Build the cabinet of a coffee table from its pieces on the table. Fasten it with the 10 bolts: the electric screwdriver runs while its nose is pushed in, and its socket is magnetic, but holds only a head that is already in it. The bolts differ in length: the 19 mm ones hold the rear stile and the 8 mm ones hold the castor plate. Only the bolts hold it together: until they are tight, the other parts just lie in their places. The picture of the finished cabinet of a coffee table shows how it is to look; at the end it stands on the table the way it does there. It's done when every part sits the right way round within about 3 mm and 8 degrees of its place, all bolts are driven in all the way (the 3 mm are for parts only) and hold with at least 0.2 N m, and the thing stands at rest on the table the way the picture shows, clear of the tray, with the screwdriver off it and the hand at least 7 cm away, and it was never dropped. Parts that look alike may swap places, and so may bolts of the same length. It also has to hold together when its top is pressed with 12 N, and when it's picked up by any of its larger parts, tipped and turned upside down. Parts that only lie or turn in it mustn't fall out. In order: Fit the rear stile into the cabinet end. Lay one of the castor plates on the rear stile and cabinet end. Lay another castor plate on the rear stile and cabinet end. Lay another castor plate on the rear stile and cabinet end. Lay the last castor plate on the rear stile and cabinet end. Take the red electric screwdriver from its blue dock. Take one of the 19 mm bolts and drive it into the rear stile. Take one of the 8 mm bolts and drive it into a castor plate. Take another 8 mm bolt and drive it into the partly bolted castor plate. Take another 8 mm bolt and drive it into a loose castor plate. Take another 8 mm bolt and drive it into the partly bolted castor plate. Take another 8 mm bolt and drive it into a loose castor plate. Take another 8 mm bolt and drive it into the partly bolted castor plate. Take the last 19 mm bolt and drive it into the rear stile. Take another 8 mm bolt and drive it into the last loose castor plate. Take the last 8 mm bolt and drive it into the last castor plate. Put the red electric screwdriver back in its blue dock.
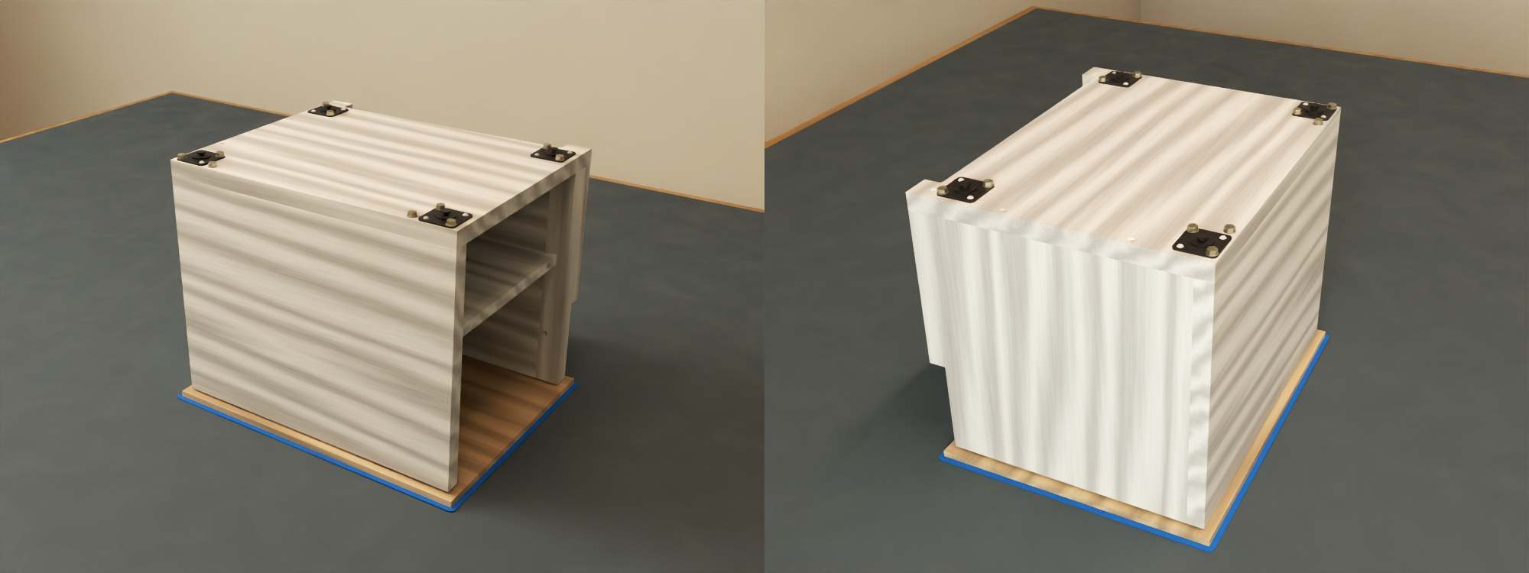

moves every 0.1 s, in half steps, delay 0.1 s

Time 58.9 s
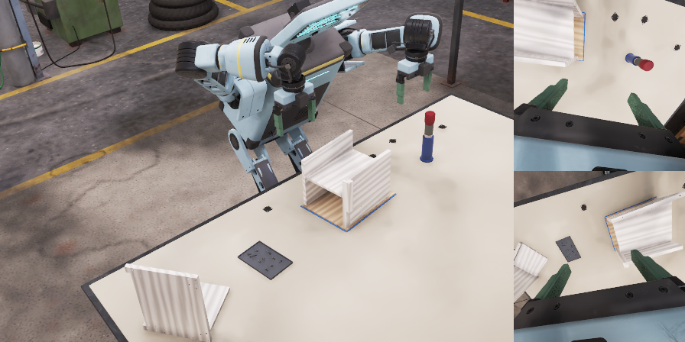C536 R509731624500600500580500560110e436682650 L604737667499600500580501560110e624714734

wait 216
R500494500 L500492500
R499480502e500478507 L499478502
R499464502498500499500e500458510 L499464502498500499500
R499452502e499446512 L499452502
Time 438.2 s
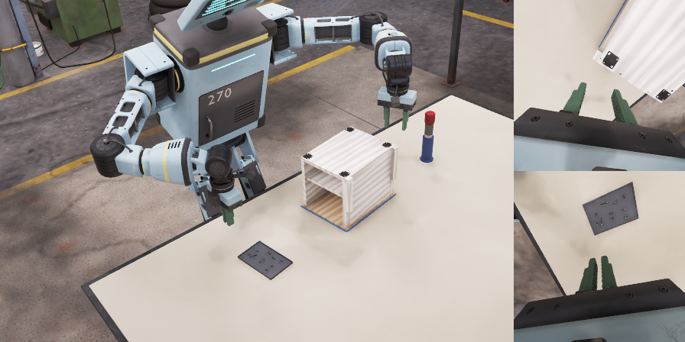C536 R455782578500600500560500420009e379722589 L590760662500600501409499541047e582706738

R543562472 L561508569500432500500
R535552476 L562510567500432500505
R525536483 L561510566500432500500
R514520491 L560508568500432500500
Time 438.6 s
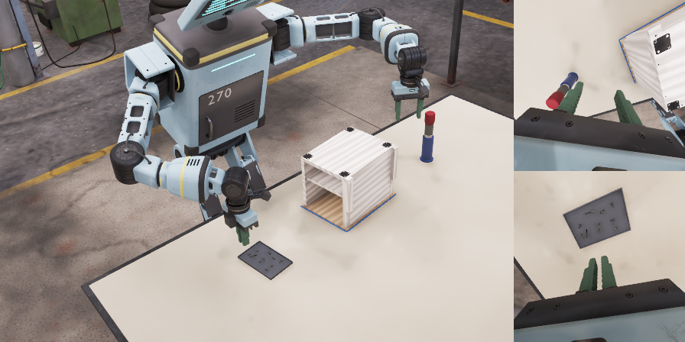C536 R465796572500600500560500420009e391729589 L604762678499600501401499489058e582707751

L560508568500432500500e495496541
L557512564500434500500
R500500500 L551516556501442498500
L539520545501454498505
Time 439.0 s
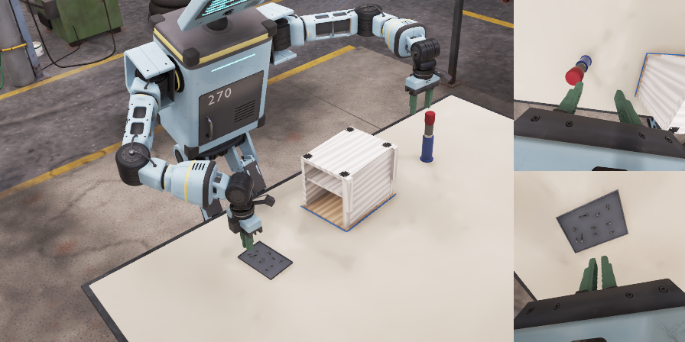C536 R467799571501600500560499420009e393730589 L618765694499600500423499436058e580707761

L527516532500470500500
L516510519500482500500
L506506509
L500502503500498500505
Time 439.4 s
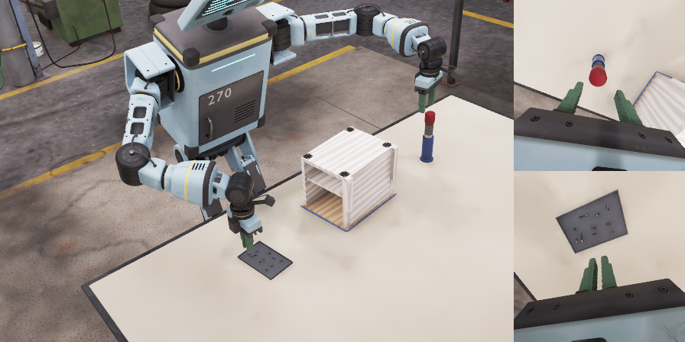C536 R467799570501600499560499420009e393730589 L623768700499600501438500421059e580708763

L500500500500500500497
hold
hold
hold
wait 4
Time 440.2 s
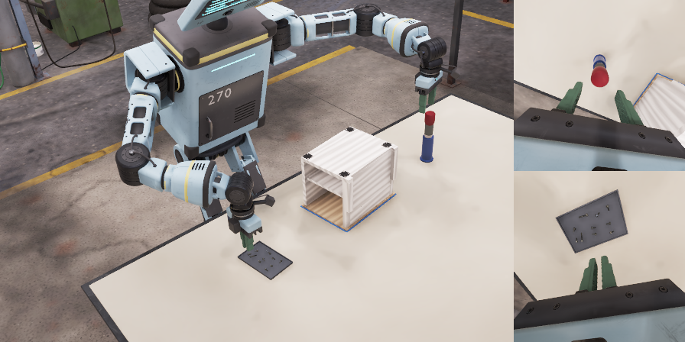C536 R467799570501600499560499420009e393730589 L623768700499600501438500421060e580708763

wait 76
R502500501500502500500 L501504498
R502502504500508500500 L505510496
R504506508500518500500 L510522493
R509510511500532500500 L514538491
R514512518500546500500 L513550489500500500503
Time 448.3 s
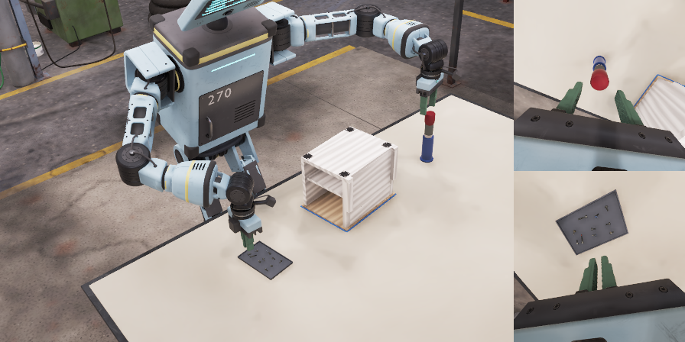C536 R467800572501600499551499414009e394731590 L625772699499600501438500421060e580710760

R515514523502558501500e512508501 L507558493
R517516525500564500500 L505558496500502500493
R517518525500566500500 L503556500
R518518526500566500500 L500548500
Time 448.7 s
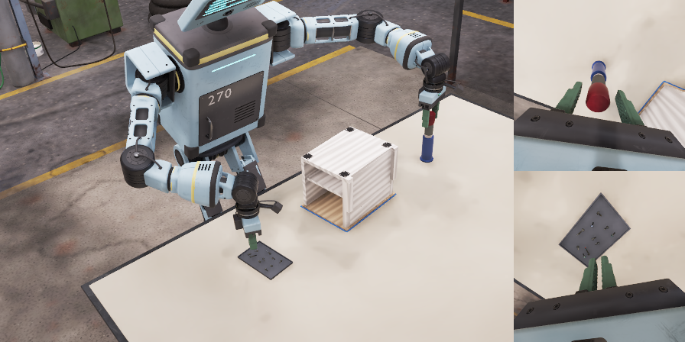C536 R470803576500600500515500401009e396733590 L626783698499600501438500422056e581713757

R517520527500568500500 L499536502
R517520527500568500503 L502524501500500497494
R517518527500568500503 L502518501
R518516526500564500497 L500512500500500500483
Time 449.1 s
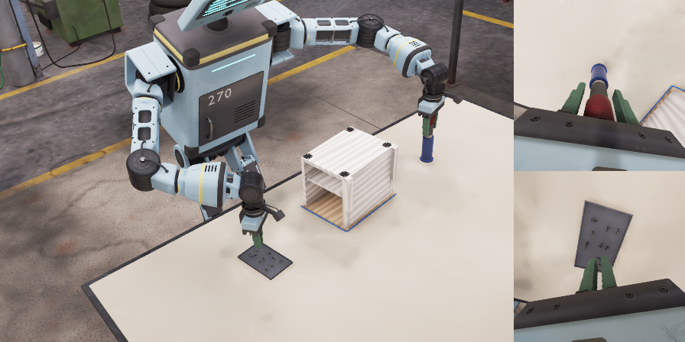C536 R475807583500600500458500409012e400739592 L627792698500600501438500422050e581716756

R517516525500562500500
R515518521500552500500 L497502500500500500481
R509526514500534500500
R503532507500518500500 L498502499500500500490
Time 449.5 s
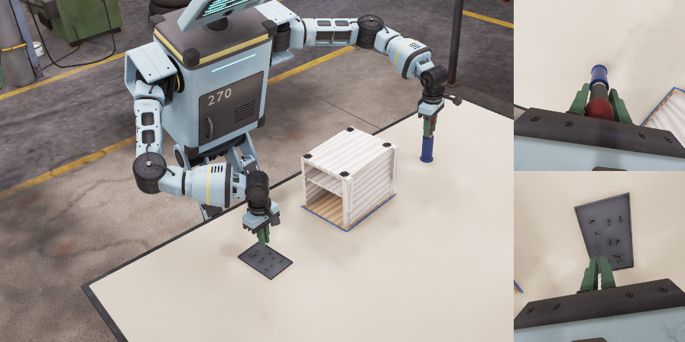C536 R478811588500600500426500432007e402742594 L627793698500600501438500422036e580716756

R500530503500508500500 L498502499499500502490e501494498
R500520500 L498502499499500502490
R501508498
R501502498
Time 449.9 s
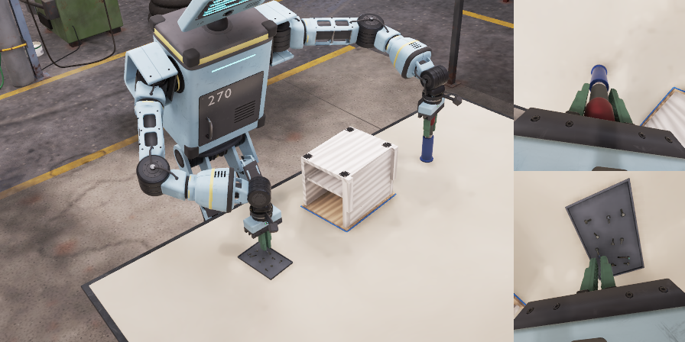C536 R478817589500600500421500439007e403746595 L627793698500600500438500422036e581716756

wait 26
L498500499
R501504498 L497492500
R502508497 L497478500
R502508497 L500452500
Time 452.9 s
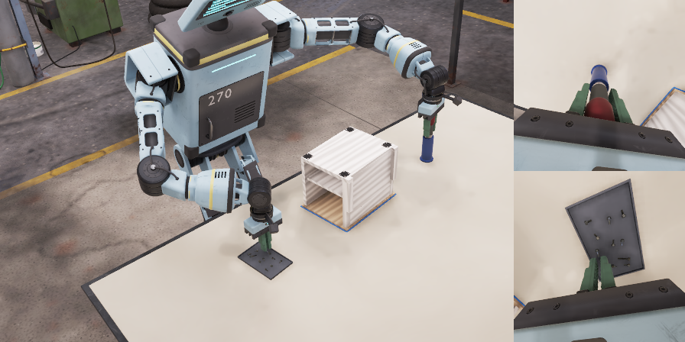C536 R479817588500600500421500439007e403746595 L627792698500600500438500422036e581715756

R501508498 L501430498
R500508500 L500424500
R499508502 L499426502
R499508502 L498424499
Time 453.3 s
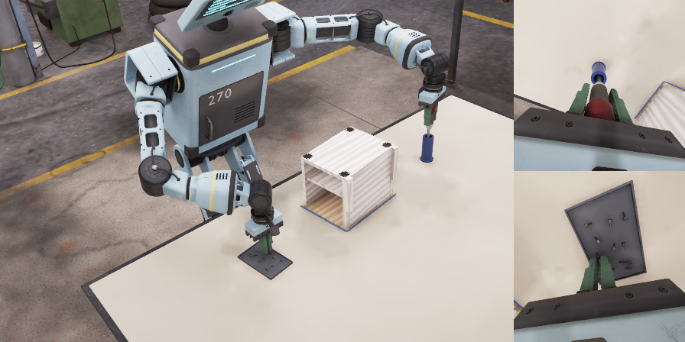C536 R479819588500600500421500439007e404747596 L626777698499600500438500422036e580710759

R500506500 L498424496
R500504500 L490428493
L475440490499498504500
L452448478497498508500
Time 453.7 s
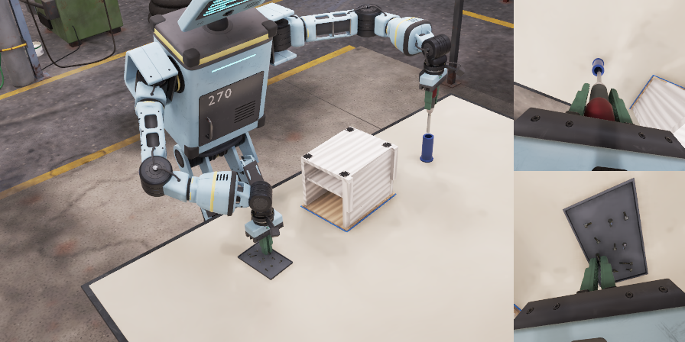C536 R479820588500600500421500439007e404747596 L625761697499600500438499422036e580706760

L430454464493498510500e498484506
L415458458492498511500
L411458455492498511500
L413460457493498513500
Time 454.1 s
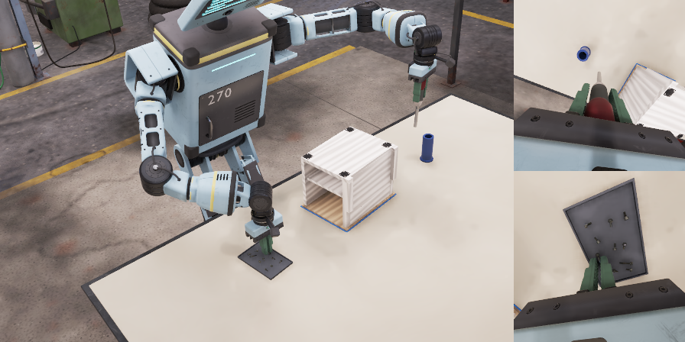C536 R479820588500600500421500439007e405746597 L609751689492600495440491421036e580704762

L416454456493498513500
L415452453492498511500
L415454451492498511500e502484480
L414456452493498513500
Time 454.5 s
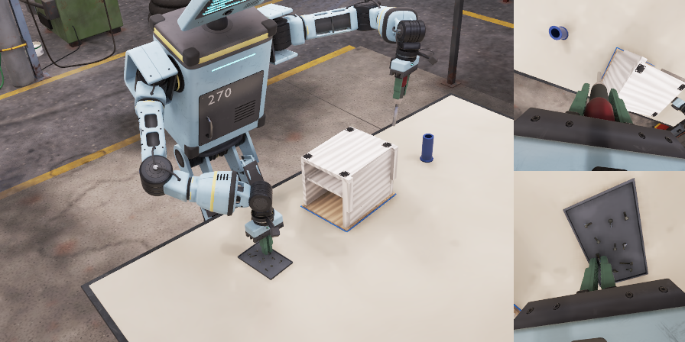C536 R479820588500600500421500439007e405746596 L590742679484598489442482421036e580701758

L412458454493498513500
L412460454492498511500
L414460452492498511500
L411462453491498513500e502484467
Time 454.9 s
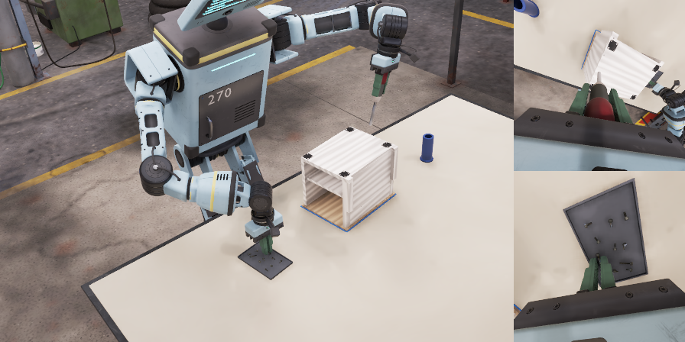C536 R479820588500600500421500439007e405746596 L571733669476596484445473421036e581699752

L410464454492498514500
L411464455493496513500
L414462455492498511500
L418468460492498511500
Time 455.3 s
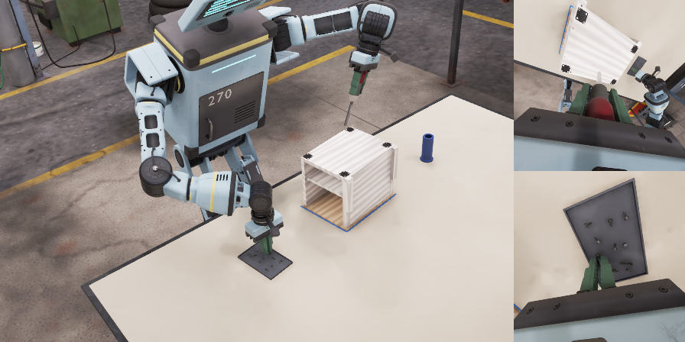C536 R479820588500600500421500439007e404747596 L552725658468592478450464421036e581696743

L427472464495498511500
L448480472497500508500
L469486482496500505500
L487494491
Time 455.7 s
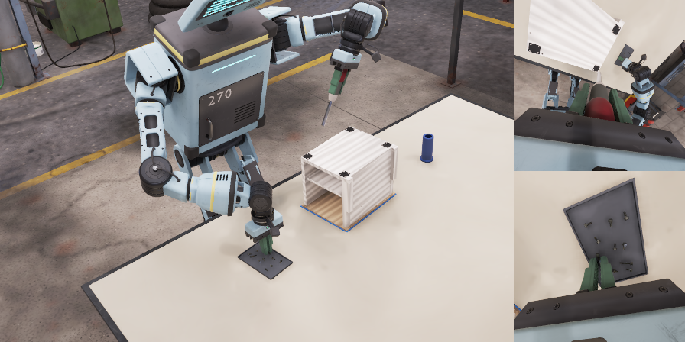C536 R479820588500600500421500439007e404747596 L539720652463589474453458422036e581694736

L497498498
Le499494504
hold
hold
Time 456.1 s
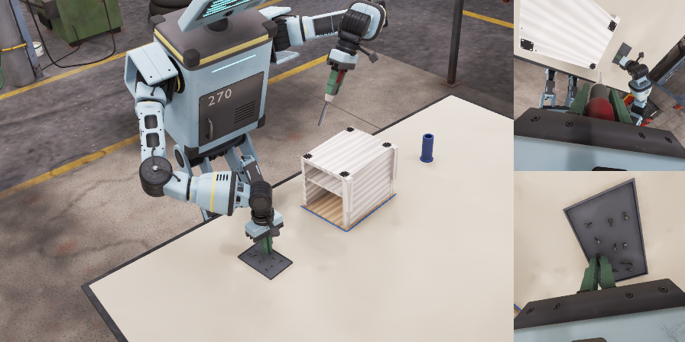C536 R479820588500600500421500439007e404747596 L537719650462589473453457423035e580693736

hold
hold
hold
hold
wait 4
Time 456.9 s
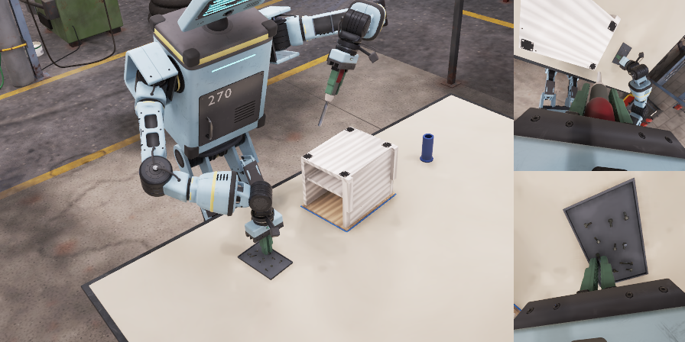C536 R479820588500600500421500439007e404747596 L537719651462589473453457423035e580693736

hold
hold
hold
hold
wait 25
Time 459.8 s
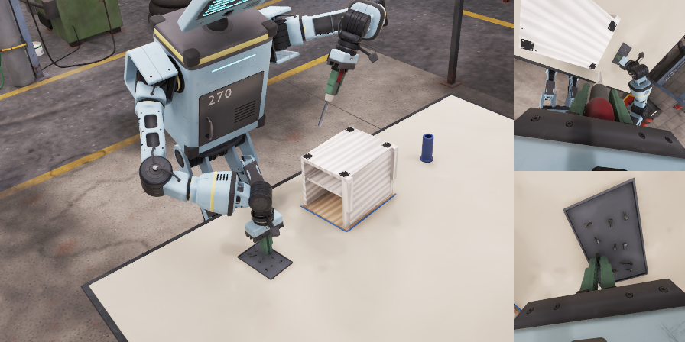C536 R479820588500600500421500439007e404747596 L537719651462589473453457423035e580693736

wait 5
R500502500500500500503
R500502500500500500503
R500502500500500500491
hold
hold
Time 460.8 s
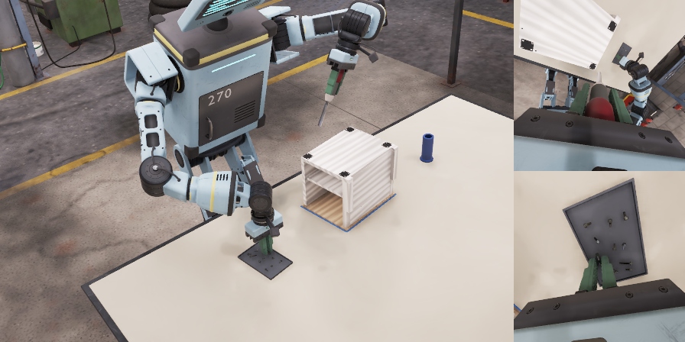C536 R479820588499600500421499439003e405747596 L537719651462589473453457423035e580693736

hold
hold
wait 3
R500498500
R500490500
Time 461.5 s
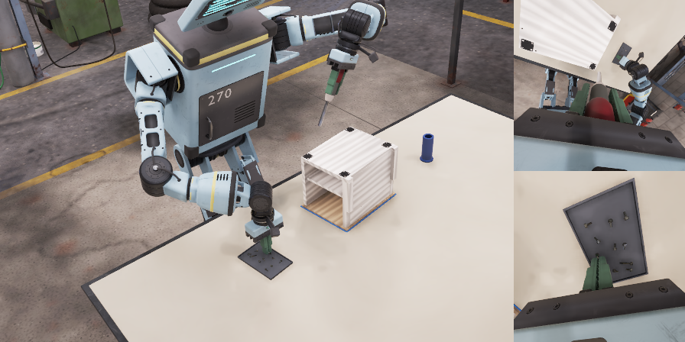C536 R479820588499600500421499439002e405747596 L537719650462589473453457423035e580693736

R502476501501498498500
R506458509505488494500
R513448519508474486500
R522442531512458477500
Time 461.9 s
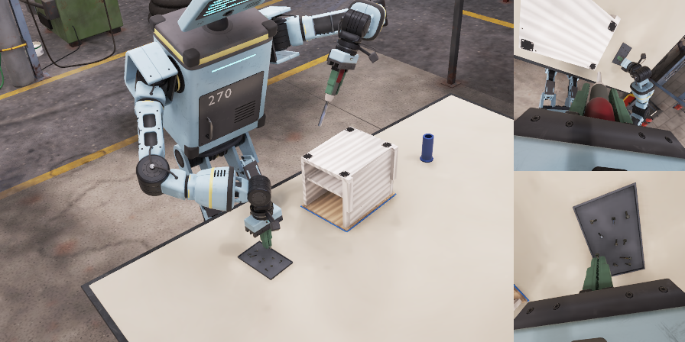C536 R480812590505600503428506431002e402744595 L537719650462589473453457423035e580693736

R529440541513448468500
R532440545511444464500
R533442546511442461500
R534442545508442459500
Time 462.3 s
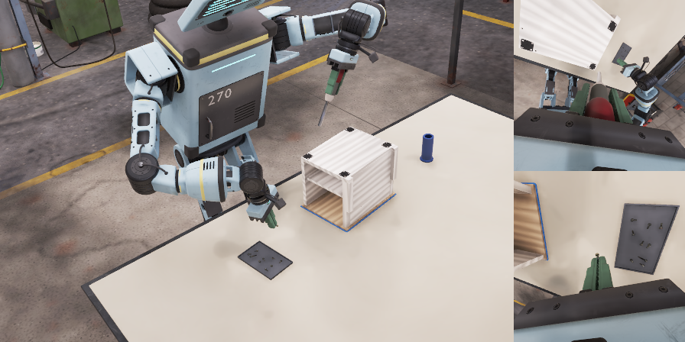C536 R486800598523596516460525412002e397742593 L537719650462589473453457423035e580693736

R534440545503446455500
R532438545500448453500e478496499 L494502495
R530438547495448452500 L483508485
R530438544492452450500 L467518474
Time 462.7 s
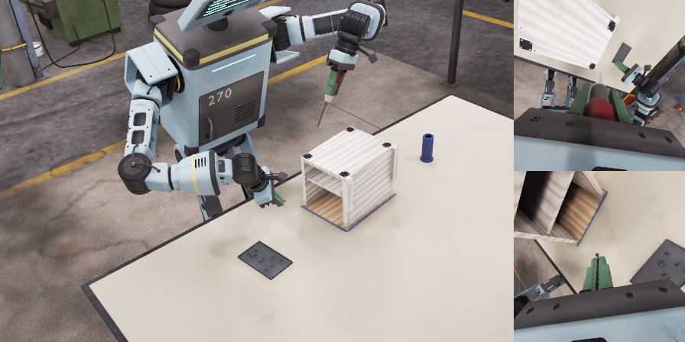C536 R493787608544584532510531405002e392741593 L536720650462589473453457423035e580693735

R530438544493454448500 L453526466
R528440543490458449500 L442534458
R526444539488464449500 L435534453
R521448532489474460500 L440532457500500503500
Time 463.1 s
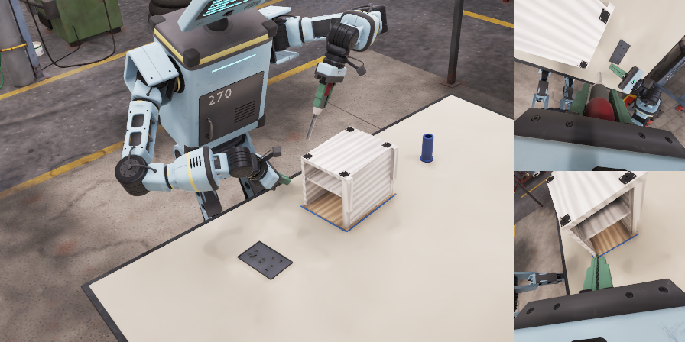C536 R500773618561565545550512414002e390743594 L525727641462589474453457423035e579694726

R517456525494484474500 L453526466
R514466518497492488500 L469518478
R510478510 L482510487e493494485
R506486505 L492502494
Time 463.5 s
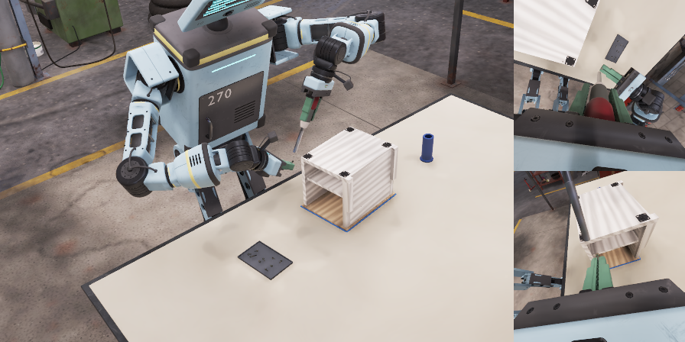C536 R503764623566557549560499420002e390745595 L516732634461588474454457423035e576696715

hold
hold
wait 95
L500500500
L500504497
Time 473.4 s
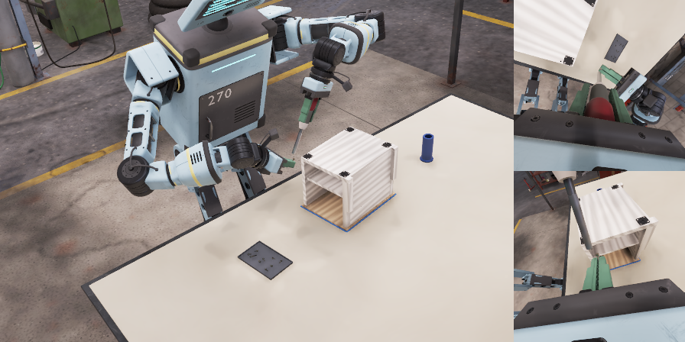C536 R504763623566557549559500420002e391744595 L515732634462588474454457423035e575695714

L500508493
L501510488
L501510488
L500508493
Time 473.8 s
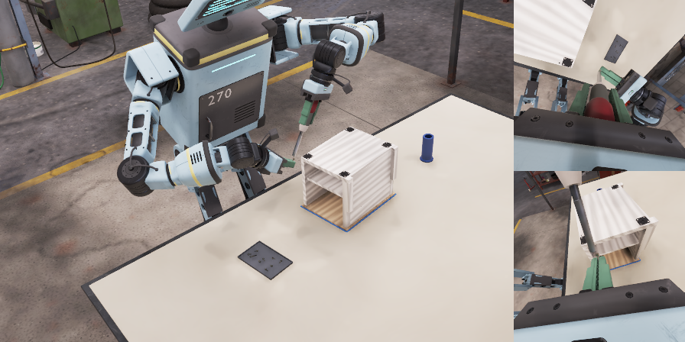C536 R504763623566557549559500420002e391744595 L515734632461588474454457423035e575696713

L500504497
L498500499
L500500497
hold
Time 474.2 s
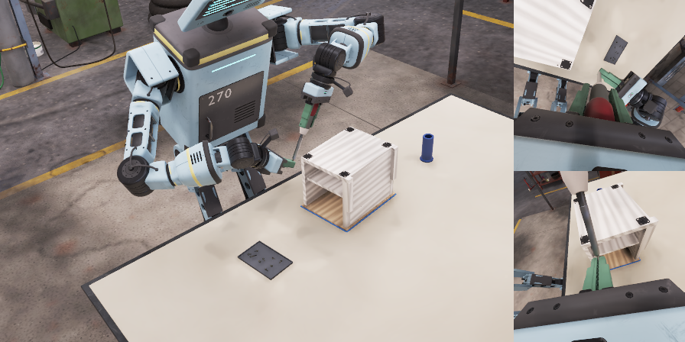C536 R503763623566557549560500420002e391744595 L515735631462588474454457423035e575697712

R499498502 L500502500
R499498502 L500500503
L499500504
R500498500501500498500
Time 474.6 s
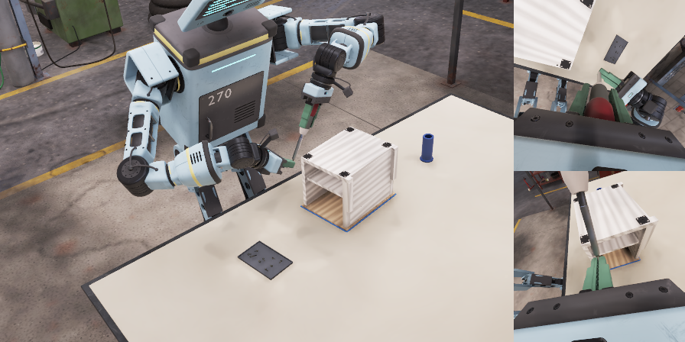C536 R503763623566557549559500420002e391744595 L515735631461588474454456423035e575697713

L497500500
L497500498
L498500496
hold
